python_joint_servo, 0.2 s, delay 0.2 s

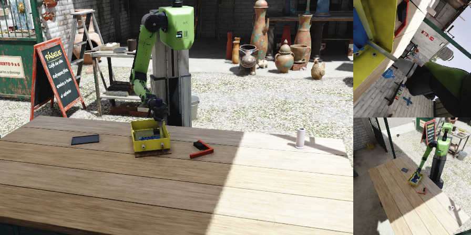R joints -1 18 88 4 -72, 595 -318 956, 80 -59 1, 59 80 0, 0, tips 36 65 102, 19 34 73, 5 34 72, -9 30 67. Torso joints 793. Base. Camera 2179 -752 1590, -88 30 -37, 34 94 -3
arm.servo_j([-0.019, 0.318, 1.535, 0.062, -1.258])
arm.gripper.move(0.000)
arm.move_thumb(0.036, 0.065, 0.102)
arm.move_index(0.019, 0.034, 0.073)
arm.move_middle(0.005, 0.034, 0.072)
arm.move_ring(-0.009, 0.030, 0.067)
torso.move(0.793)
base.move(0.000, 0.000, 0.000)

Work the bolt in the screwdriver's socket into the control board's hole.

arm.servo_j([-0.055, 0.336, 1.480, 0.216, -1.217])
arm.move_thumb(0.034, 0.072, 0.098)
arm.move_index(0.023, 0.045, 0.055)
arm.move_middle(0.006, 0.045, 0.057)
arm.move_ring(-0.010, 0.043, 0.052)
torso.move(0.792)
